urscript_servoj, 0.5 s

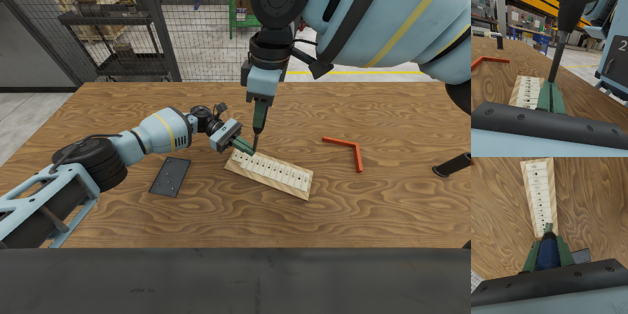R joints 132 21 -84 96 102 -99 3, 487 -57 1013, 0 0 -100, -96 29 0, 28. L joints 97 14 -86 55 -21 82 -103, 493 -49 875, -58 -81 -9, -81 59 0, 2. Torso joints 369. Base. Head 0 55. Camera 200 0 1259, 57 0 -82, 0 -100 0
servoj([2.2977, 0.3684, -1.4712, 1.6688, 1.7817, -1.7197, 0.0518]) # right
rq_move(189) # right
servoj([1.6966, 0.2368, -1.5028, 0.9635, -0.3648, 1.4292, -1.8000]) # left
rq_move(249) # left
set_torso([0.369])
set_base([0.000, 0.000, 0.0000])
set_head([-0.0010, 0.9591])

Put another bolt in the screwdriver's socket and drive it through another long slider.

servoj([2.2978, 0.3687, -1.4715, 1.6699, 1.7807, -1.7198, 0.0527]) # right
rq_move(255) # right
servoj([1.6958, 0.2369, -1.5030, 0.9632, -0.3652, 1.4288, -1.7999]) # left
rq_move(228) # left
